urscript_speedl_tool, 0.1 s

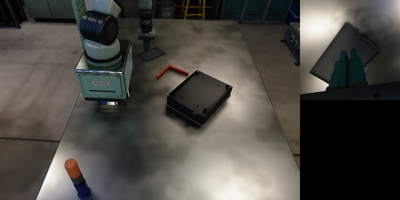R -22 773 1207, 1 100 -5, -99 1 12, 6. Camera 831, 0 71 71, 100 1 0

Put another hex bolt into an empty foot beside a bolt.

speedl(in_tool([0.144, -0.138, -0.083, 0.24, 0.73, -0.18]), a=5)
rq_move(241)
